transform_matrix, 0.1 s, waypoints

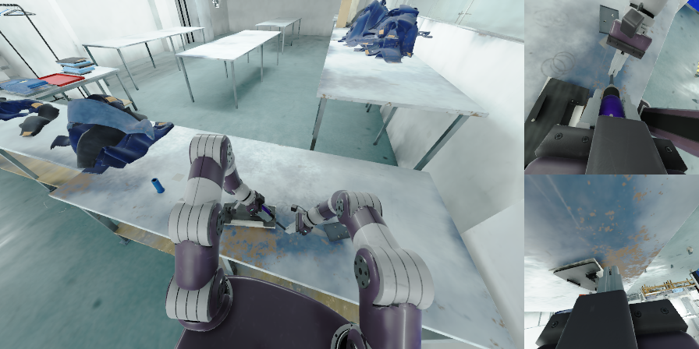R 445 25 93, -14 55 -82, -98 -17 6, 2. L 432 131 201, 7 -64 -77, -93 -33 18, 37. Base. Camera 21 26 889, 67 22 -71, 31 -95 0
right matrix: 0.105 -0.984 -0.142 0.445 -0.815 -0.167 0.555 0.025 -0.570 0.057 -0.820 0.093; gripper: 0.002
left matrix: 0.367 -0.927 0.074 0.432 -0.697 -0.327 -0.638 0.131 0.616 0.182 -0.767 0.201; gripper: 0.037
base: 0.000 0.000 0.000

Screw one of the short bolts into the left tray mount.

right matrix: 0.108 -0.984 -0.141 0.445 -0.812 -0.169 0.559 0.025 -0.574 0.054 -0.817 0.093; gripper: 0.017
left matrix: 0.367 -0.927 0.074 0.431 -0.697 -0.327 -0.638 0.131 0.616 0.182 -0.766 0.202; gripper: 0.000
base: 0.000 -0.001 0.000
